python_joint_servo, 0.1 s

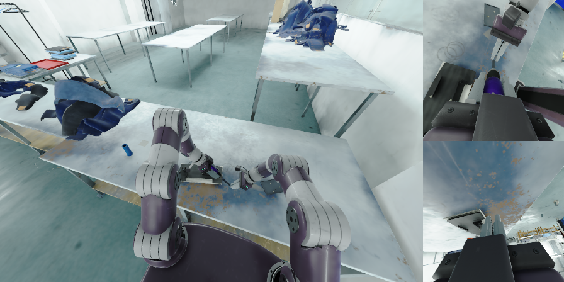R joints -12 48 41 66 57 43 44, 445 21 93, -14 55 -82, -98 -17 5, 8. L joints 13 39 16 108 64 45 -138, 433 132 202, 7 -63 -77, -93 -33 18, 37. Torso joints 772. Base. Camera 21 26 889, 67 21 -71, 31 -95 0
right.servo_j([-0.204, 0.840, 0.717, 1.149, 0.998, 0.749, 0.760])
right.gripper.move(0.008)
left.servo_j([0.233, 0.673, 0.280, 1.879, 1.122, 0.779, -2.407])
left.gripper.move(0.037)
torso.move(0.772)
base.move(0.000, 0.000, 0.000)

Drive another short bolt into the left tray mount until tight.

right.servo_j([-0.159, 0.849, 0.708, 1.127, 0.918, 0.755, 0.678])
right.gripper.move(0.009)
left.servo_j([0.209, 0.660, 0.240, 1.872, 1.022, 0.733, -2.286])
left.gripper.move(0.000)
